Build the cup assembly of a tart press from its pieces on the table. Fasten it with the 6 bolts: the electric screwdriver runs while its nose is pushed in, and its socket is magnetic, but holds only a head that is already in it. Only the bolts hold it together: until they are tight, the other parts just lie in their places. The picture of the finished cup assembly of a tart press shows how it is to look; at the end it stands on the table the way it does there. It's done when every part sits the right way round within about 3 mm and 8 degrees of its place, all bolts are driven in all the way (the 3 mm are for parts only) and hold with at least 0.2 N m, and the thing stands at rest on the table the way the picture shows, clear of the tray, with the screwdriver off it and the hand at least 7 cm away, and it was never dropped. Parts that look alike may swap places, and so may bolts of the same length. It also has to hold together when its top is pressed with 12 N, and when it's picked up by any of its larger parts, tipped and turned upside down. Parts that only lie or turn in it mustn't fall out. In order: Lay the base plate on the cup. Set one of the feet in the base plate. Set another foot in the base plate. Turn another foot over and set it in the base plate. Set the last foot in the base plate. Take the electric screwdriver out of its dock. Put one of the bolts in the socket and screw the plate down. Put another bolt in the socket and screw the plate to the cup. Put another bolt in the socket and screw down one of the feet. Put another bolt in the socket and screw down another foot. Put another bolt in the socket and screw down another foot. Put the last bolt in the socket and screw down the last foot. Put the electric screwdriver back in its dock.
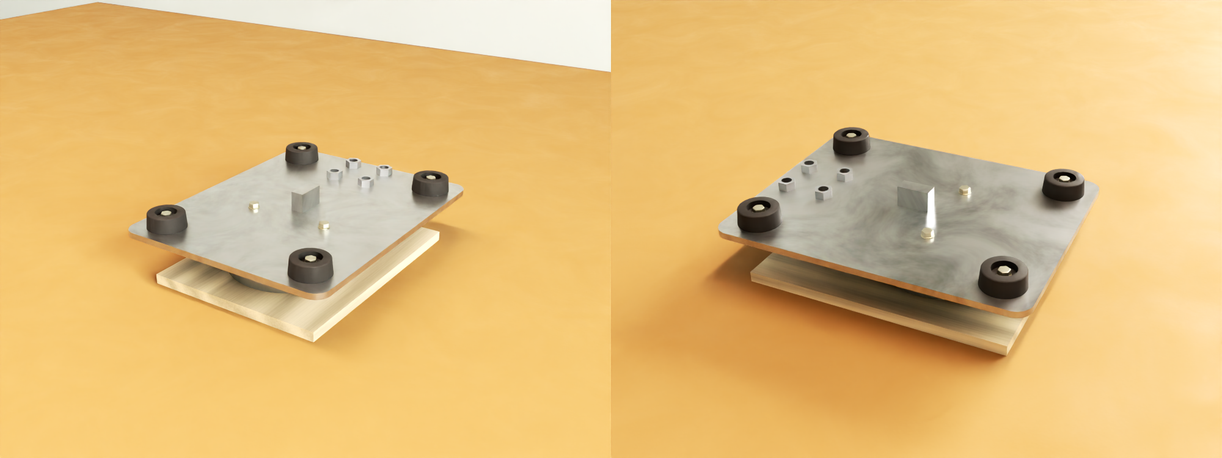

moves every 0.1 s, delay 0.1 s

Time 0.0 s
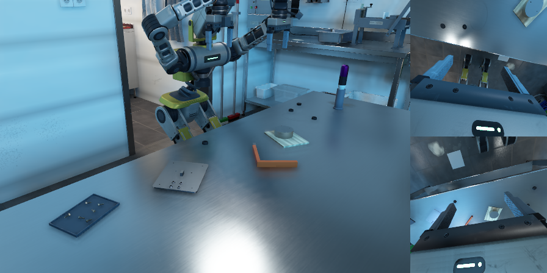C524 R516550587500600500571500570110e452528578 L580555614500600500429500429110e589532678

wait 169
R499500500 L499500499 B500500495
R496500499500501500500 L497500496500501500500 B500500486
R490500497500503500500e490500502 L493500491500503500500 B500500475
R486500497500504500500 L489500488500504500500 B500500465
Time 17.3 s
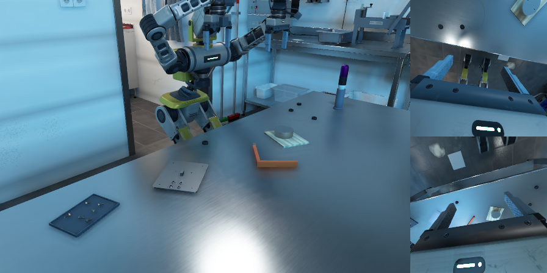C524 R510550586500600500575500566110e446528580 L576555609500600500425500434110e587532672

R484500497500505500500e484500504 L487500487500504500500 B500500455
R484500498500505500500 L487500487500505500500 B500500446
R484500499500504500500e484499506 L487500488500505500500 B500500438
R486500500500504500500 L487500490500504500500 B500500432
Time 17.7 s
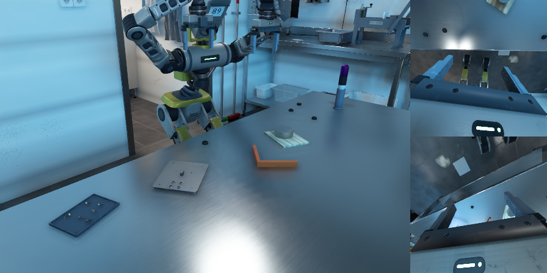C524 R488550584500600500588500548110e424528590 L557555592500600500412500452110e577532653

R488499501500503500500e488499507 L488500493500503500500 B500500426
R489500501500503500500 L490500494499503500500 B500500422
R491500502e492500506 L492500496499502500500 B500500420
R494500502500502500500 L493500498500502500500 B500500419
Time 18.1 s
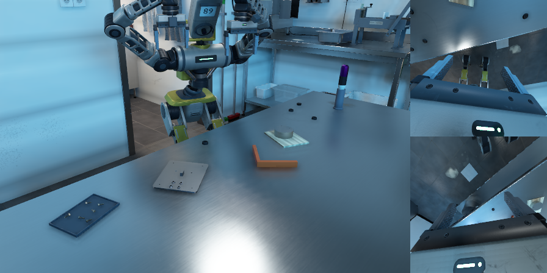C524 R460550589500600500597500523110e401529611 L530555577500600500403500477110e563532633

L496500499 B500500419
R499500500 B500500421
R501500499 L502500500 B500500425
R503500498500499500500 L505500501499499500500 B500500430
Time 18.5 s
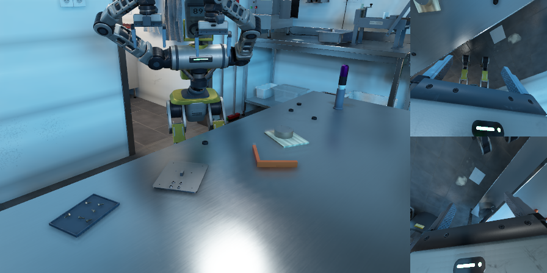C524 R438550599500600500600500498110e385529635 L503555571500600501400500501110e548532617

R506500497500498500500 L508500501499498500500 B500500436
R508500495500497500500 L510500500500497500500 B500500443
R509499494500497501500e506500489 L512500500500497500500 B500500452
R510500492500497501500 L514500500500497500500 B500500461
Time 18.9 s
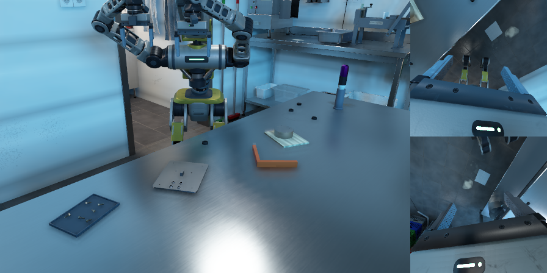C524 R427550607500600500599500485110e380528651 L487555571500600500401500515110e540532608

R511500491500496500500e507501486 L517500500500496500500 B500500471
R513500490500495500500 L518500499500495500500 B500500482
R513500490500495500500 L519500499500495500500
R513500490500495500500e508499486 L519499499501496500500 B509500499
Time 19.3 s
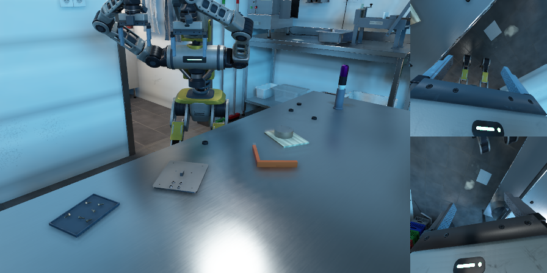C524 R427550606500600500599500485110e382528652 L487555571500600499401500514110e542532604

R510500492 L515500500501496500500 B523500501
R506502492500498500500 L508502498 B539500500
L503502498500499500500 B550500500
R501500499 B556500500
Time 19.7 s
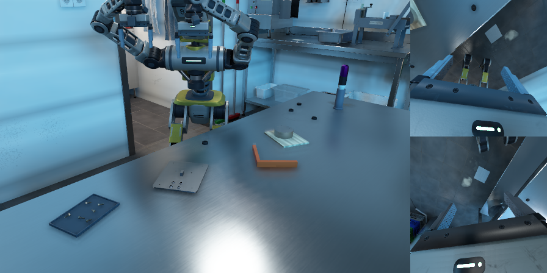C524 R429550590500600499599500489110e382527634 L490555557500600500401500511110e545533590

Re499503496 L501500499 B555500500
B549500500
L500500501 B538500500
R500499501500500500500 B522500500
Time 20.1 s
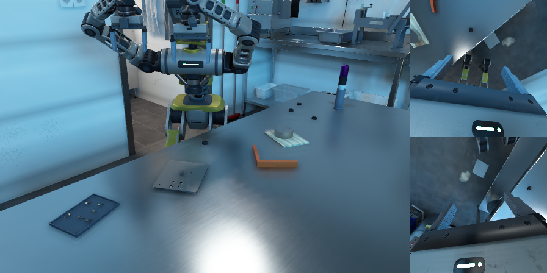C524 R427550568500600500599500489110e379528612 L488555535500600500401500510110e543533569

B507500501
R502499501500499500500 L502498502 B499500507
R505500498500498500500 L507499501500498500500 B498500517
R509500493500497500500 L513500500500496500500 B500500527
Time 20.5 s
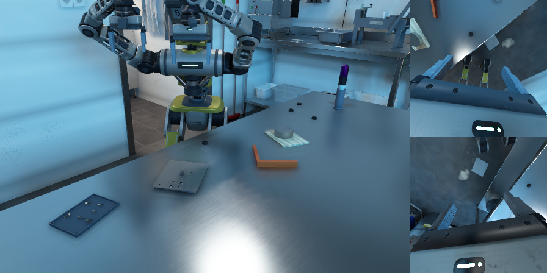C524 R429550565500600500600500493110e381528607 L492555534500600500400500507110e546533569

R512500491500496500500 L517501500500496500500 B501500537
R514500492500496500500 L518500502500496500500 B501500546
R514500493500496500500 L518500503500496500500e517498505 B500500554
R513500494500496500500 L516499503500496500500 B500500562
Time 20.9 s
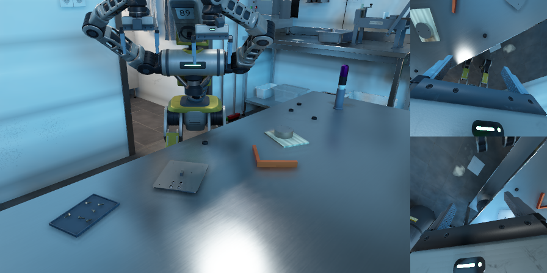C524 R446550556500600500599500512110e392527590 L514555537500600500401500488110e562533579

R512500495500496500500 L514499504500496500500 B500500568
R511501496500497500500 L513500504500496500500 B500500573
R510500497499497500500 L511500504500497500500 B500500577
R508499499499497500500 L508499504500498500500 B500500580
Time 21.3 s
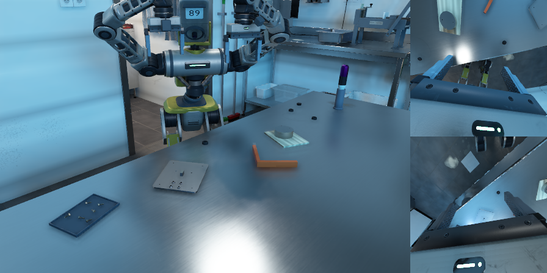C524 R472550548500600500593500537110e410526570 L542555548500600500407500462110e580533599

R506500499500498500500 L506500504 B500500582
R504501500 L504500503500499500500 B500500582
R502500500 B500500581
B500500579
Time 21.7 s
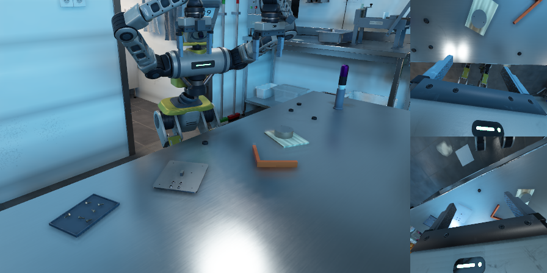C524 R498550548500600500580500560110e433526554 L566555566500600500420500440110e590533625

R497500500 L498500498 B500500575
R495500499500501500500e494498502 L496500496500501500500 B500500570
R493500498500502500500 L494500494500502500500 B500500564
R492500498500503500500 L494500492500503500500 B500500557
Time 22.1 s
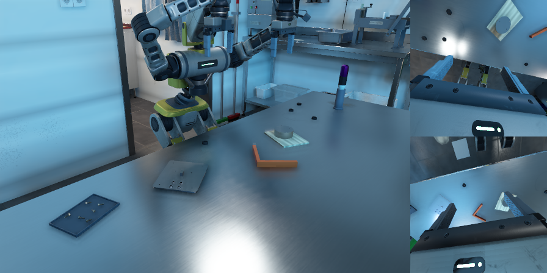C524 R518550552500600500567500574110e453525545 L580555583500600500434500425110e592533646

R490500497500503500500 L493500490500503500500 B500500549
R488500496500503500500 L492500489500503500500 B500500540
R487500495500504500500 L491500487500504500500 B500500530
R486500495500504500500 L491500486500504500500 B500500521
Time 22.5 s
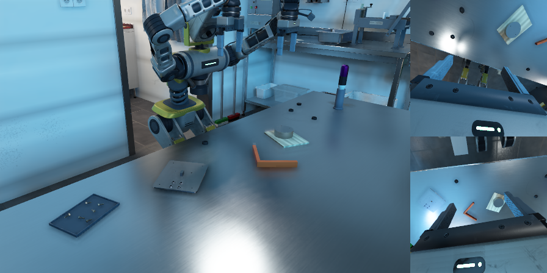C524 R525550555500600500561500579110e462526540 L585555590500600500439500421110e589533654

R485500494500504500500 L491500485501504500500 B500500511
R485500494500504499500 L491500485500505500500
R487500495500504500500 L491500487500504500500
R491500497500503500500 L494500491
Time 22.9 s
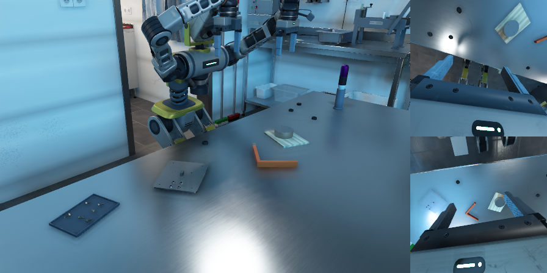C524 R520550553500600500564500577110e458528538 L582555586500600500436500423110e586532650

R496500499 L497500495500501500500
R499500500500501500500
R500500500
hold
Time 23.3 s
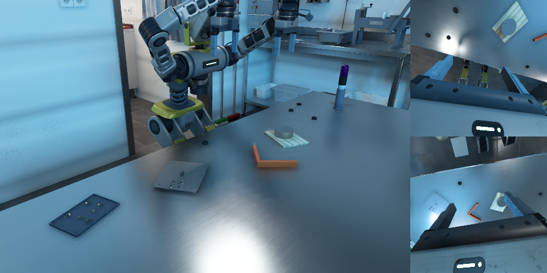C524 R519550553500600500566500575110e457529538 L581555584500600500435500424110e585532649

hold
R500500500
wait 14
R499502497500501500500 L499504500499501500500
R497506492500502500460e493502499 L499510499498503499500e505501506
R494512485500504500460e486502500 L497520499496506499500e508501513
R490517478500507500460e481505499 L496529499494510498500e513503519
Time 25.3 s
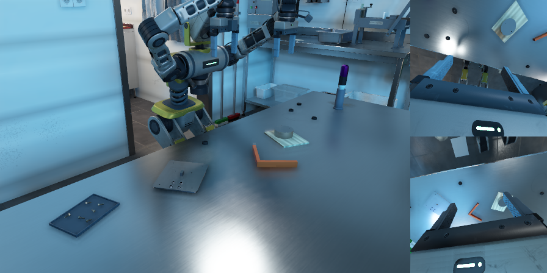C524 R519551550500600500567500574075e454529538 L581558584501600498433499426110e587533652

R487523471500510500460 L494539498492515497500
R485528465500512500500 L494546497490519496500
R485531461500514500500 L493550496489521496500
R484530461500514500500e480521493 L493549497488521495500
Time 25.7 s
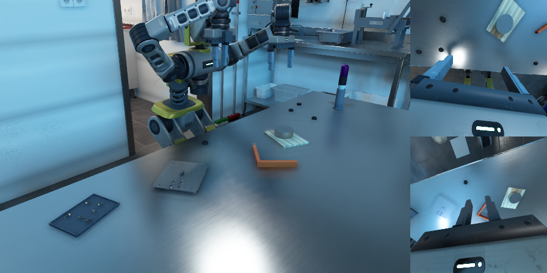C524 R513562537500600500578500563030e446537534 L579575583504599485417495444110e596541660

R484530462500514500500 L492549498488521493500
R484531462499514500500 L492549498489520492500
R484532461499515500500 L493545497490517494500
R485531461500515500500 L495539498492514495500
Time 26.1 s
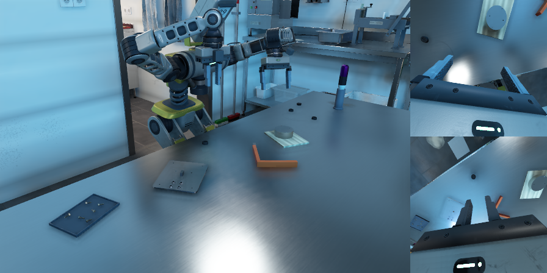C524 R506575521500600500589500545030e438546532 L575596582506594467404497472110e602552666

R485530462500514500500 L497529499495510496500
R484530462500514500500e491513499 L497520499497506498500
R483531461499515500500 L498510500
R483530461499515500500
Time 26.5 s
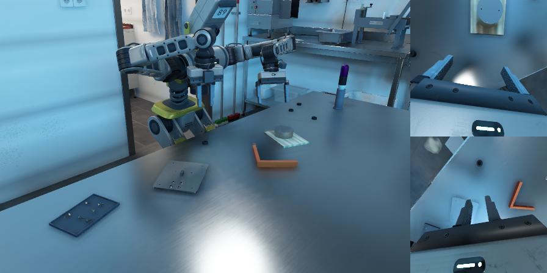C524 R499588504500600501597500525030e435553531 L574608581506591460401500485110e604558668

R484531461500514500500 L500500500
R484531461500514500500
R484530462499514500500
R484530463499514500500
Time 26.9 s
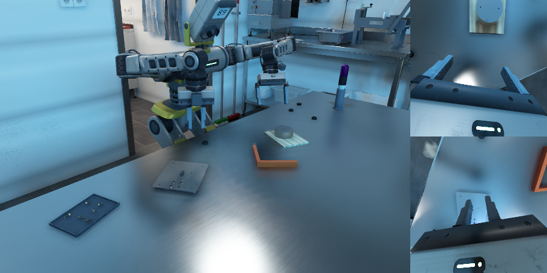C524 R492602488500600501600500504030e435557529 L574608581506591460401500485110e604558668

R485529463499514500500
R486528465500513500500
R488524470500510500500
R491519475499507500500
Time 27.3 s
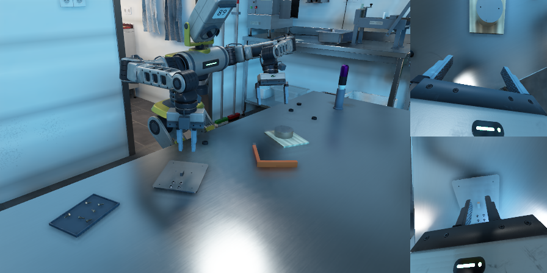C524 R486614473500600501599500484030e440560527 L574608581506591460401500485110e604558668

R495512483499504500500
R497507490
R499503495
hold
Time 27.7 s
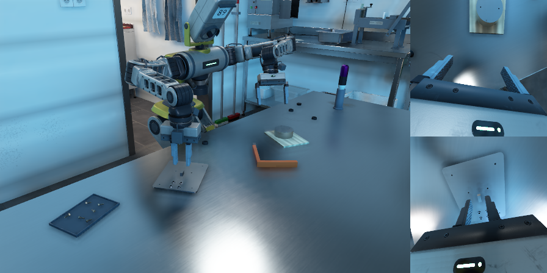C524 R483619466500600500598500479030e444562526 L574608581506591460401500485110e604558668

R500500500
hold
hold
hold
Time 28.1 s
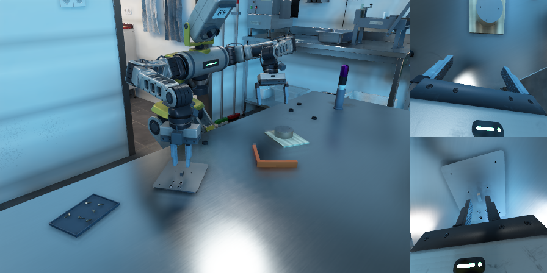C524 R483619466500600500598500479030e444562526 L574608581506591460401500485110e604558668

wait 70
R500503500
R500507499500501500500
R500512499
R500516499
R500515499
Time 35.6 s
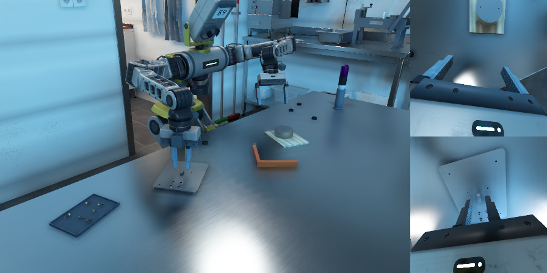C524 R483623466500600500598500478030e444563526 L574608581506591460401500485110e604558668

R500511499
R500506500
R500503500
hold
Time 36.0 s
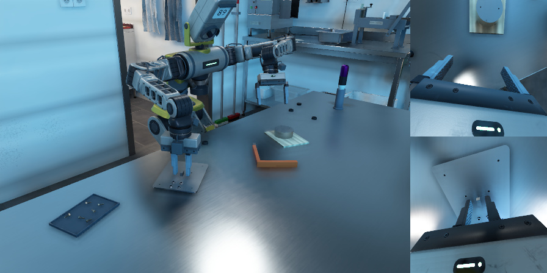C524 R483627465500600500598500478030e444564525 L574608581506591460401500485110e604558668

R500500500500500500486
hold
R500500500500500500483
R500501500
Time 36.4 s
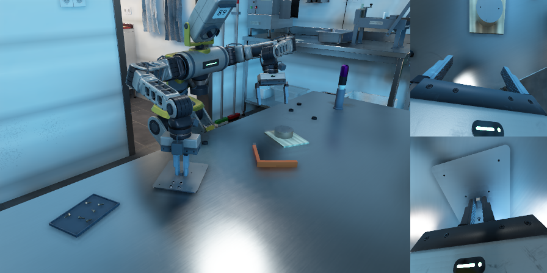C524 R483627465500600500598500478007e444564525 L574608581506591460401500485110e604558668

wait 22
R500500500
R500497500
R500493501
R502484502
R508474505500499499500e500488501
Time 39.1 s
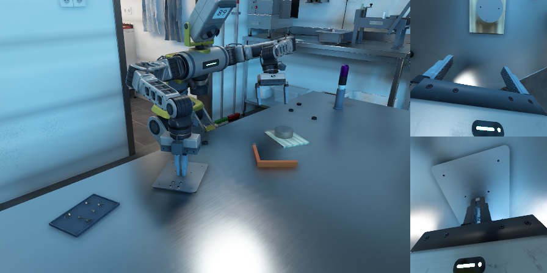C524 R483626466499600500598501478007e444564526 L574608581506591460401500485110e604558668

R514466509500497499500
R520467514500496500500
R528473520500494500500
R534480526500493500500
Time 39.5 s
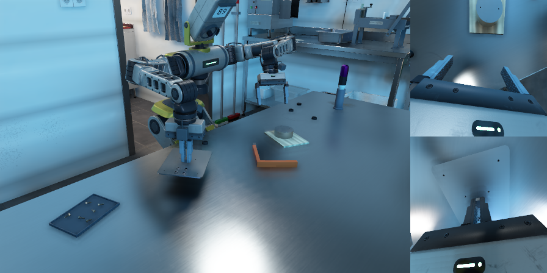C524 R490614470500600500598500482007e445558526 L574608581506591460401500485110e604557668

R539487530500493500500
R542492531500494500500e513491500
R544495533500493500500
R543496534500493499500
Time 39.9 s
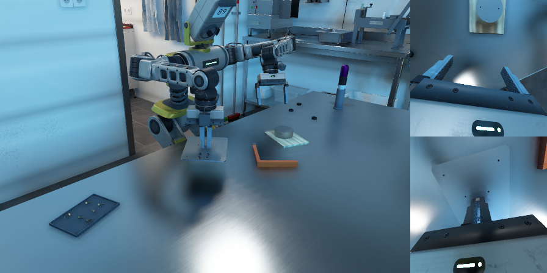C524 R506610483499600500600501492007e450555526 L574608581506591460401500485110e604557668

R543498535500493499500
R543498533500493500500e526492501 L500500500
R543497533500493500500
R543496533501494500500
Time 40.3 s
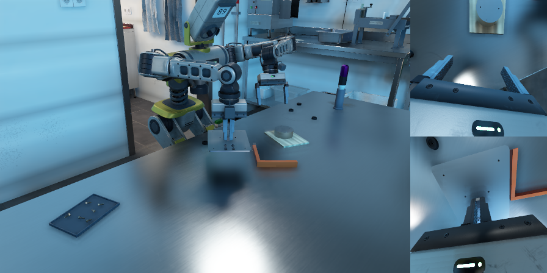C524 R525610497500600500600500503007e460552526 L574608581506591460401500485110e604558668

R543496533500493500500
R543497533500493500500e535493506
R543497533500493499500
R543497533500493499500
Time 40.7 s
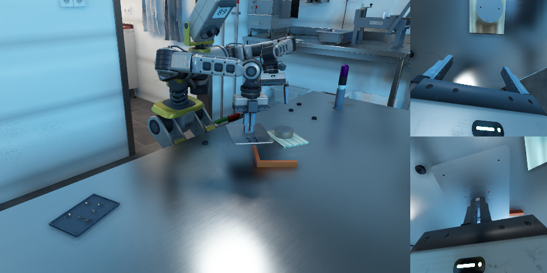C524 R543609511499600500599501513007e475550529 L574608581506591460401500485110e604557668

R543497533500493500500
R543497532500494500500
R542497532500494500500e540499519
R541499532500493499500
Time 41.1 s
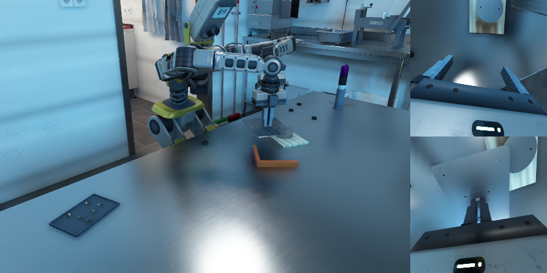C524 R562609525500600500598500522007e493550535 L574608581506591460401500485110e604558668

R539502529500493499500
R533507525500494500500
R525511518500495500500
R516513512
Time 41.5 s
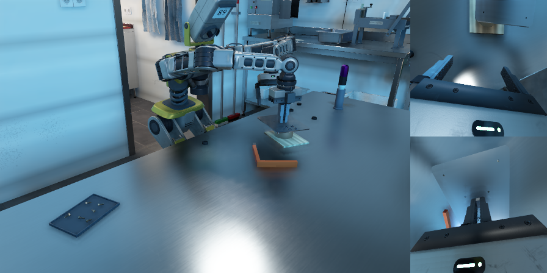C524 R577611537499600500595500531007e506554543 L574608581506591460401500485110e604558668

R507512505500498499500
R502509502
R500504500
R500501500
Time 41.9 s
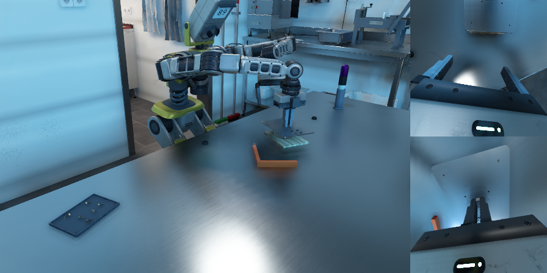C524 R580617539500600500594500534007e508556544 L574608581506591460401500485110e604558668

hold
hold
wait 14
R500499501
R500500501
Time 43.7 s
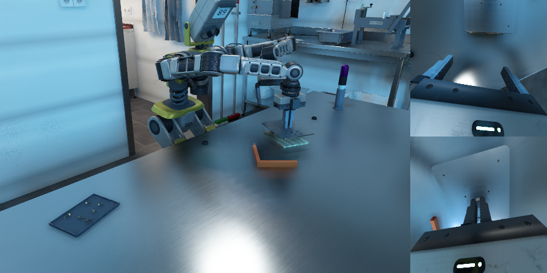C524 R580617539500600500594500534007e508557544 L574608581506591460401500485110e604558668

R500501501
R500501500
R499501500
hold
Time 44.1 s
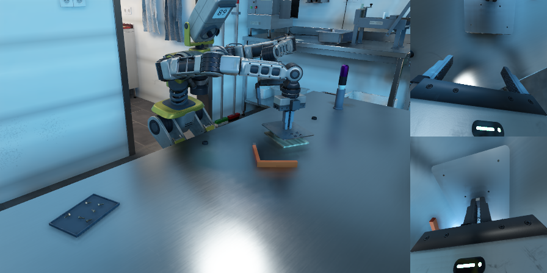C524 R580619539500600500594500534007e508557544 L574608581506591460401500485110e604558668

R500499501
R500500501
hold
R500500500
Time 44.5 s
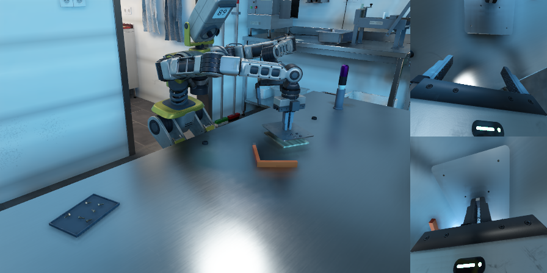C524 R580620539500600500594500534007e508558543 L574608581506591460401500485110e604558668

R500500500
R500501500
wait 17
R500501500500500500507
hold
R500501500500500500514
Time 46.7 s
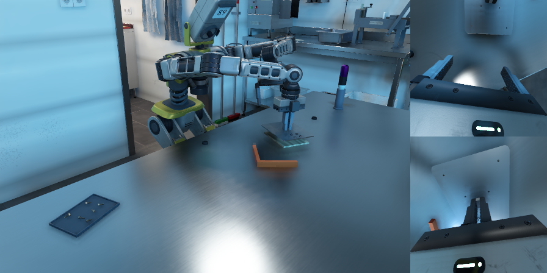C524 R580620539500600500594500534008e508558544 L574608581506591460401500485110e604558668

R500503500500500500513
R500502500500500500504
hold
hold
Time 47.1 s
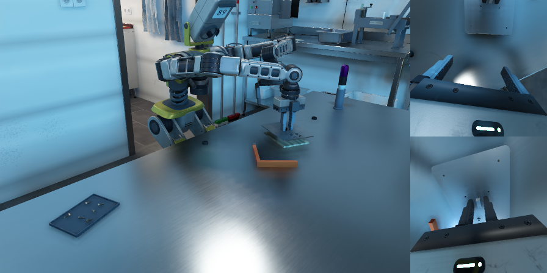C524 R580620539500600500594500534026e508558544 L574608581506591460401500485110e604558668

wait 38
R500501500 L501500501
R500498500 L504501504501500500500
R499493500 L508503509502499500460
R496486500 L515506517505498501460
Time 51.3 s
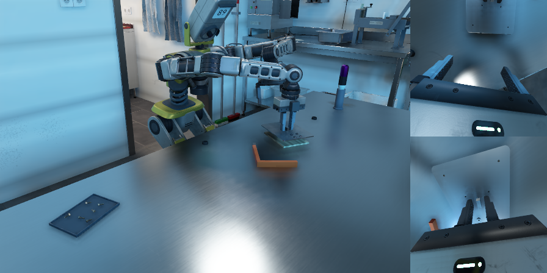C524 R580619539500600500594500534026e508557543 L575608583506592461401500484103e604558669

R491481499 L521509525507497502460
R482479498499499500500e481480491 L527511533510495503472
R472477498498499499500 L531513538512494503500
R463478497497499499500 L532513541513494503500
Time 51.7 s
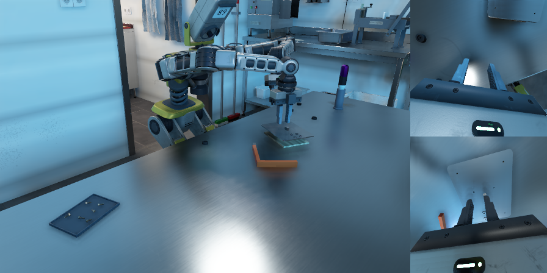C524 R573610539501600498594500535026e500550540 L586612596505596474402499478044e606560679

R458480496496499499500 L531513541514494503500
R454481496496498499500 L530513539513494503500
R452481496496498499500 L528513536512494503500
R452481495496498499500 L523513530510496502500
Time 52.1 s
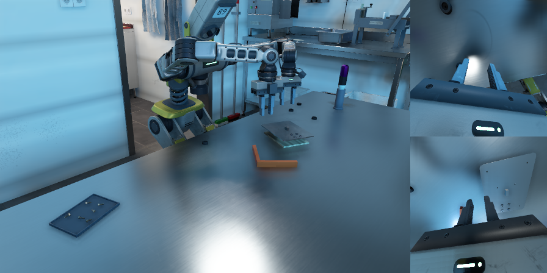C524 R554602537504600492593500537026e480543533 L599618613501600493405499469044e606563689

R452481495496498499500 L518512523508497501500
R453481495496498499500 L512511514
R455482496496499499500e453497499 L507508507502499500500e499499504
R459484497497499499500 L503504503
